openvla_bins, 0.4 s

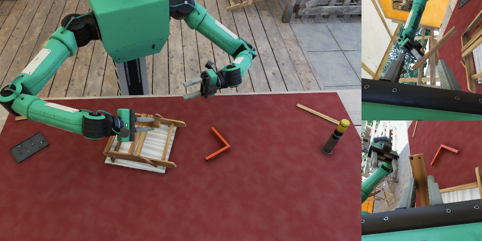R -111 14 1104, 82 -2 58, -2 100 7, 21. L 23 -117 1193, -92 31 -26, -1 63 77, 60. Base. Camera 1136, 1 -64 -77

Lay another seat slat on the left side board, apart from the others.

188 133 113 224 154 140 40 128 128 128 128 128 128 139 128 128 128
